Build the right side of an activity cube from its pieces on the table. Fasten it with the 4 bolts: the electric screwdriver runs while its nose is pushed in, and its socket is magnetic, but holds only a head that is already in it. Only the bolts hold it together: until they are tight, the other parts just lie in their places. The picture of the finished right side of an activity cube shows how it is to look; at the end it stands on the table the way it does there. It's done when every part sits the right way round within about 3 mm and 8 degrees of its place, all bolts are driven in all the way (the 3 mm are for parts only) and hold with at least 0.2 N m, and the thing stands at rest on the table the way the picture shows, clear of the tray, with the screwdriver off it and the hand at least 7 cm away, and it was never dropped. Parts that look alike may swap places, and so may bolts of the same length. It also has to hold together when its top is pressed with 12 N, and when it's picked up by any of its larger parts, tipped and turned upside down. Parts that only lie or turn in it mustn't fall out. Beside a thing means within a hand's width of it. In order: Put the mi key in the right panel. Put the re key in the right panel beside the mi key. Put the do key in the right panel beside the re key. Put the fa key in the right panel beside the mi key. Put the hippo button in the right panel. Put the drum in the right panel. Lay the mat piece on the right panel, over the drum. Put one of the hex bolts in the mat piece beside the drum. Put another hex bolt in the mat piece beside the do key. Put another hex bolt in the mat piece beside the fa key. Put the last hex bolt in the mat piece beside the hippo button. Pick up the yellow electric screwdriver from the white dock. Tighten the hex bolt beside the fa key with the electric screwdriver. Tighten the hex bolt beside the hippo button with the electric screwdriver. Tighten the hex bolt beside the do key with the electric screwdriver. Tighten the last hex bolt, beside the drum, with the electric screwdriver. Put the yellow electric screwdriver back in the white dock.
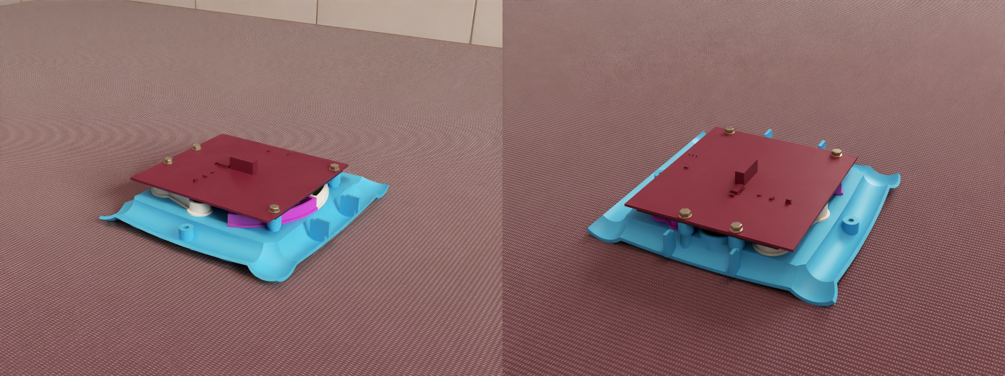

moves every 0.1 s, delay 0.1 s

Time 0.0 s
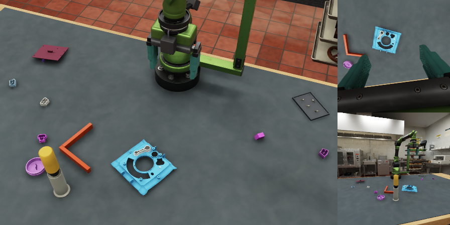C549 R504659423500600500594500465094e509616499

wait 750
R503502501500499500500
R508506502501498500491
R517512503501496500500
R525519503501493499483
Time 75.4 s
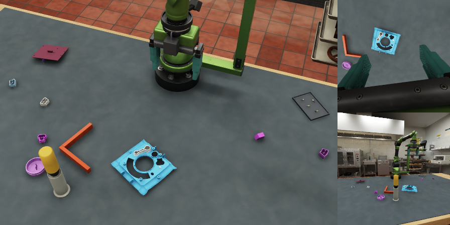C549 R506661423500600501594500467093e509616500

R532526504502491499500
R538532506503490499492
R541535506503489499500
R540536506502489499492
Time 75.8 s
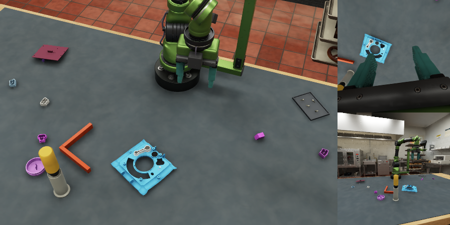C549 R521673425501600504598500480069e510616500

R539537506502489500500
R538538508503489500493
R537539508503490499500
R536541507502490499493
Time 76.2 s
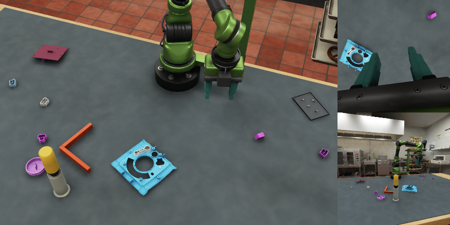C549 R538689428500600509600501496054e512616496

R536540506502490500500
R535539507502490500494
R535539506502490500500
R536540505503490500500
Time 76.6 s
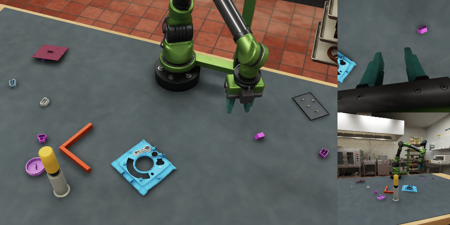C549 R553707431498599512599501511041e516619487

R536540504502490500500
R534541505502490500500
R530539505502491500500
R526535504501493500500
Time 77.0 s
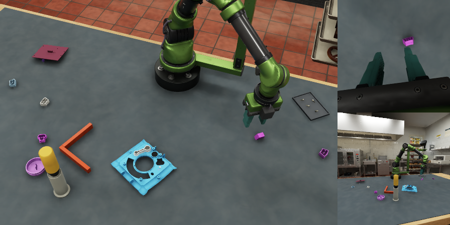C549 R568724433495599516597501526041e524625474

R521527502501495500500
R514518502501496500500
R507509501
hold
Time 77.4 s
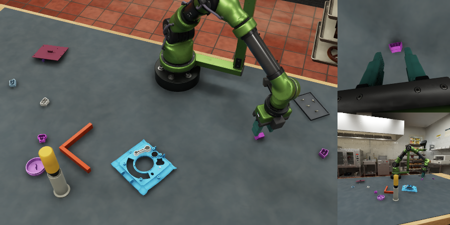C549 R575735435493598517594501533041e531632466

hold
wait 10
R500501500
hold
hold
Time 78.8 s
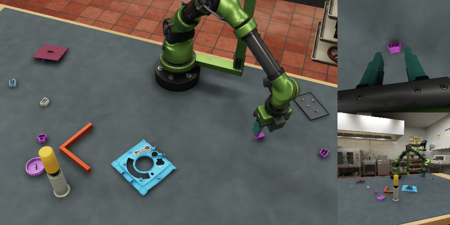C549 R576735435494598517594500533041e531633466

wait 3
R500501501
R500503502
R500507504
R499510506500500501500
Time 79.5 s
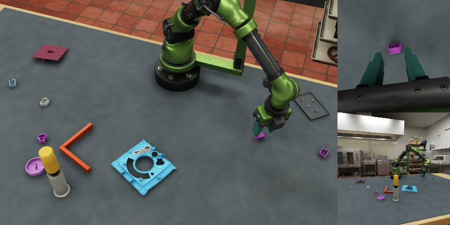C549 R576736435494598517595500533041e531633466

R499512507
R499514506
R499514505
R499512503
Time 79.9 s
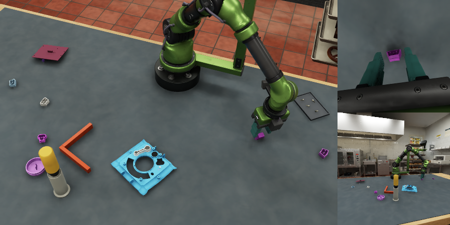C549 R575741438493598517594501533041e532634465

R499509502
R499506501
hold
hold
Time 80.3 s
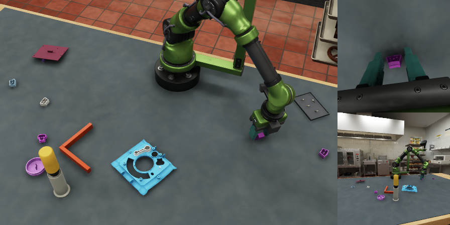C549 R575745439493598517594501533041e533635463

R500500500500500500497
hold
hold
R500500500499500500497
hold
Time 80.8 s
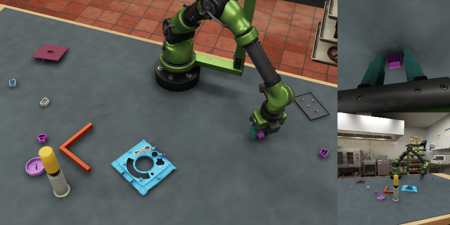C549 R575745439493598517594501533038e533635463

R500500500500500500497
hold
R500500500500500500497
hold
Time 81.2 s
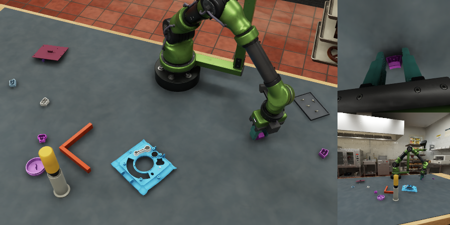C549 R575745439493598516594501533033e533635463

R500500500500500500497
hold
hold
hold
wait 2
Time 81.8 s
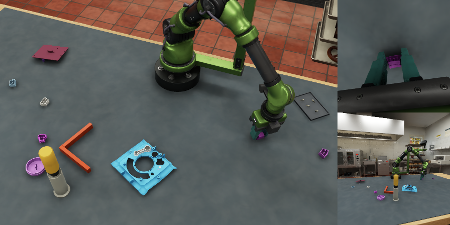C549 R575745439493598516594501533029e533635463

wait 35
R500497500500499500500
R499494500500499501500
R493490497500496503500
R486487492499491506500
R478487485499486509500
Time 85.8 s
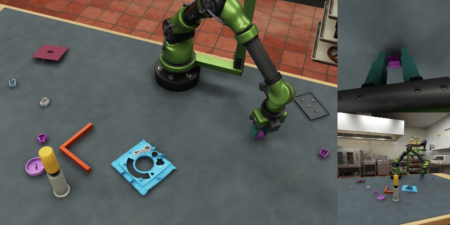C549 R574743438490598516593503535029e533634464

R470489479499481513500
R463493475501477517500
R461496473504475519500
R460497473508475520500
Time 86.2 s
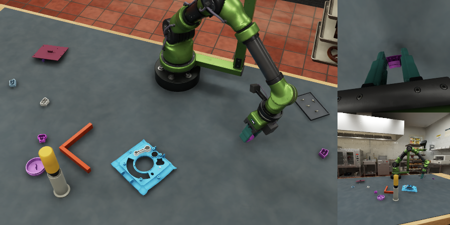C549 R561738430469595510579519559029e534634465

R461498474511477520500
R461499475515479520500
R462500476518481520500
R464502477520483519500
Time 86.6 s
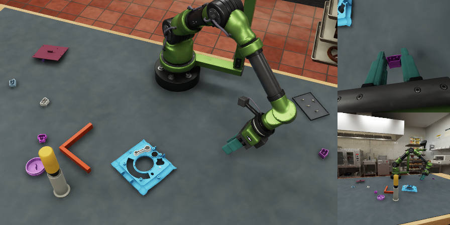C549 R544737419441580509547525585029e538642459

R466504479520485517500
R472506483518489514500
R479507488514492511500
R488507493509495507500
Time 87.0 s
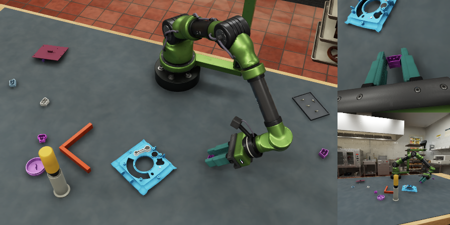C549 R530738410421559514523508597029e543654452

R494506496505497503500
R497505499
R498504500
R500504500
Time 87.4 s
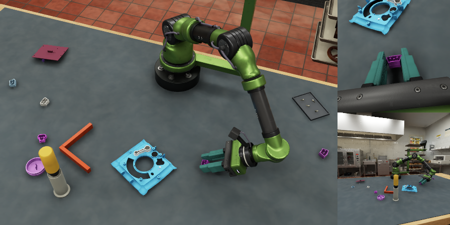C549 R527741408416553515518500598029e545659449

R501506500
R502506500
R503505500
hold
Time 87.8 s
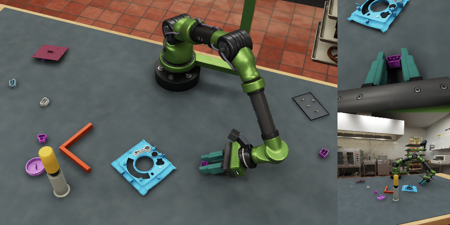C549 R527743408416553515518500598029e545661449

hold
hold
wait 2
R500502500500500500511
hold
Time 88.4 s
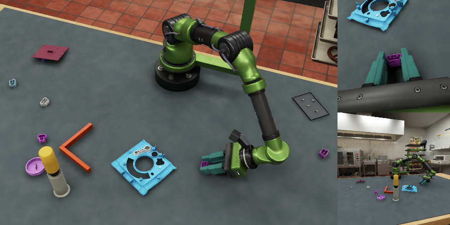C549 R527743408416552515518500598029e546661449

hold
R500502500500500499500
R500500500
hold
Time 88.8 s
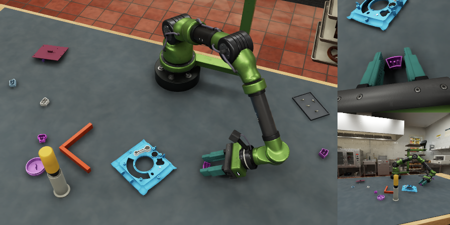C549 R527744408416552515518500598040e546662449

hold
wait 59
R503499500
R506497500
R509494499498502499500
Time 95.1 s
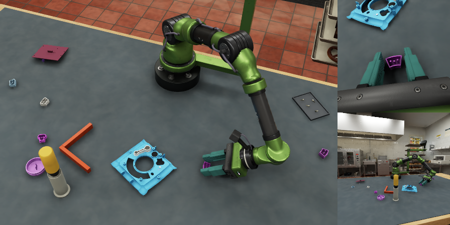C549 R528743408416553515518500598040e546662449

R511491497495504497500
R511490497490507494500
R508492498485511491500
R504494498482515488500
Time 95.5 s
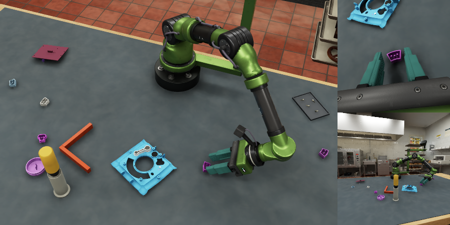C549 R533740407421560516526509596040e546659450

R500496497480519486496
R498497498479521485500
R497497498479522484500
R497496498481523484506
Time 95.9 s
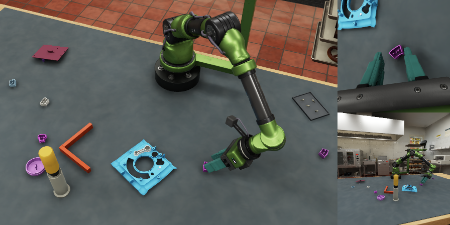C549 R532738406440579514555528579036e536649452

R497496498483524484500
R498497498484525484500
R498496497486526484500
R498495497488526484500
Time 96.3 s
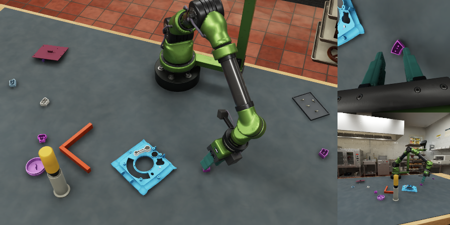C549 R531737405465593509585527546036e525639456

R497495496489526484496
R498496497491525485500
R498496497493522486500
R499497498495516489506
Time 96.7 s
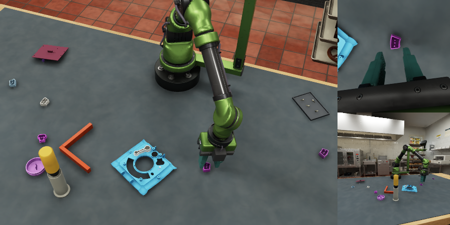C549 R531735404490599503599510508036e516633461

R499498499497510493500
R500499500498505497500
hold
hold
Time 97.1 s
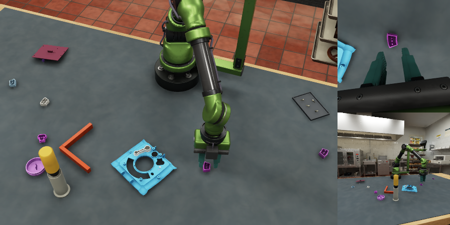C549 R530734403499600499600501494032e512631463

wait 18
R500501501
R500504502500500499500
R501508503501500499500
R501514504
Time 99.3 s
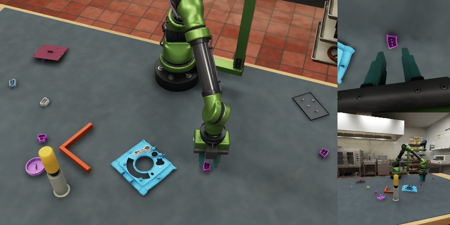C549 R530735404500600499600500494032e512631463

R501517503
R500517502
R500515502
R500510501
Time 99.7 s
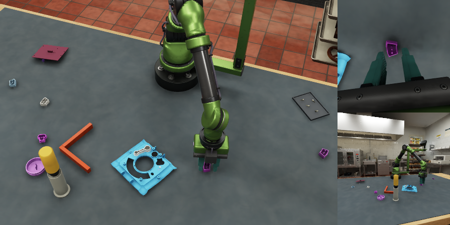C549 R531742405500600500600500494032e512633460

R500506501
hold
hold
R499500499500500500468
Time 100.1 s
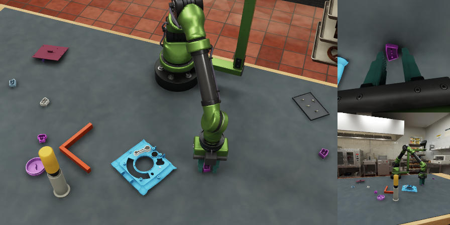C549 R531744405500600500600500494032e513634459

hold
R500500500
hold
hold
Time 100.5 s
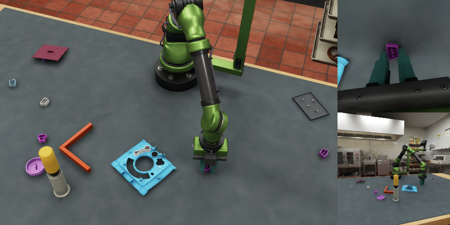C549 R530744405500600500600500494020e513634459

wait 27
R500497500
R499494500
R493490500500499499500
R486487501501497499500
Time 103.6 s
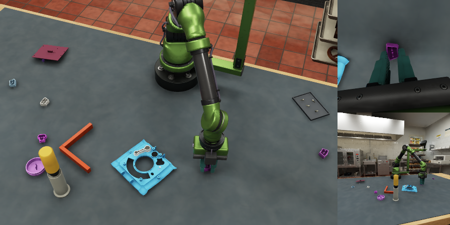C549 R530743405500600500600500494019e512633460

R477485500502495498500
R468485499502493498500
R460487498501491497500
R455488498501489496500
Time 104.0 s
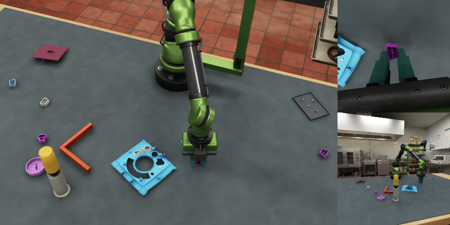C549 R521737405502600502600498501020e506631463

R453490498502489496500
R452494499501489496500
R452498499500488496500
R452498498500488496500
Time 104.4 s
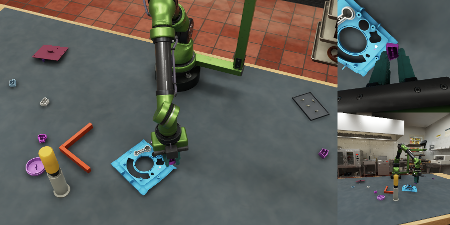C549 R501733404508600505598491517019e495631465

R454500499500489496500
R457503500499490496500
R465506500499492496500
R474508500499494497500
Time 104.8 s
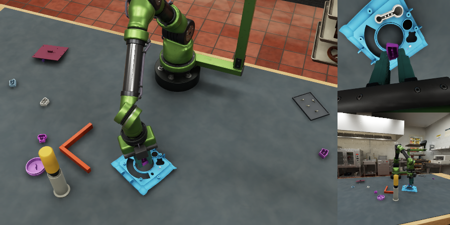C549 R482733404514599506593485533019e485634465

R485508500
R493507500499499500500
R498504500
hold
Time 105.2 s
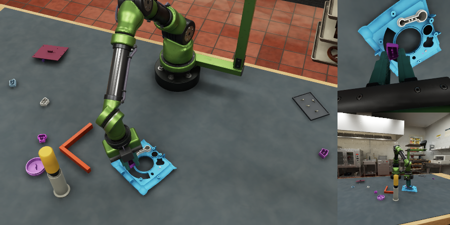C549 R474736404516599505591483538019e480637464

hold
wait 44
R499502500
R499504500501501500500
R498505500501502500500
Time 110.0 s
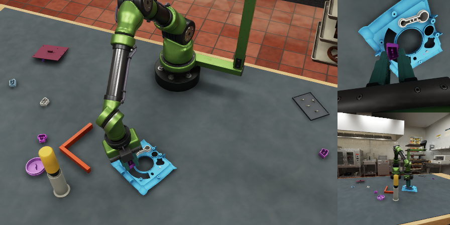C549 R474737404516599505591483538019e479638464

R499506500
R499506500501501501500
R499506499
R499505499500501500500
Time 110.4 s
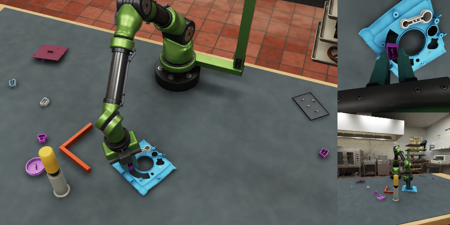C549 R473739404516599506592483536019e479639463

R500504499
R500502500499500501500
R499501500499500503500
R499501500499500505500
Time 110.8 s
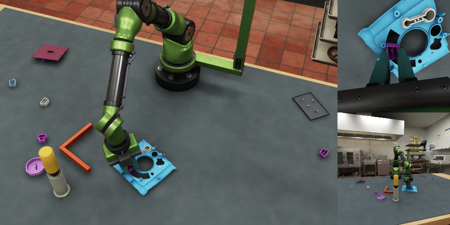C549 R473741403515599506592484535019e479640462

R500501500498500505500
R500500500498500505500
R500501501498500506500
R500501501498500506500
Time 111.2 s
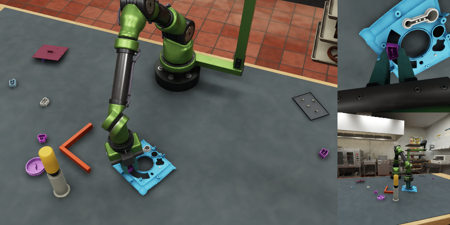C549 R473741403508600503593491535019e482638463

R500500500498500505500
R501501500499500504500
R501502500
R501503500500500501500
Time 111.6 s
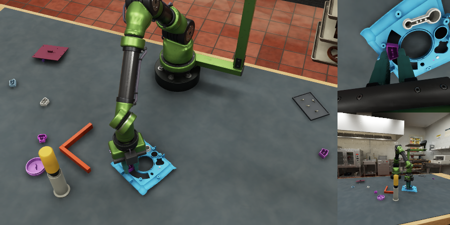C549 R473742404500600501593499536019e485636463

hold
hold
R500501500
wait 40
R500501500500500500514
R500501500500500500505
hold
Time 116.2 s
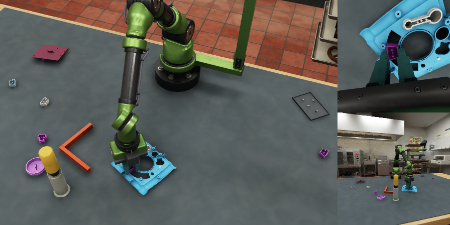C549 R473742404499600501593500536019e485636463

hold
hold
hold
hold
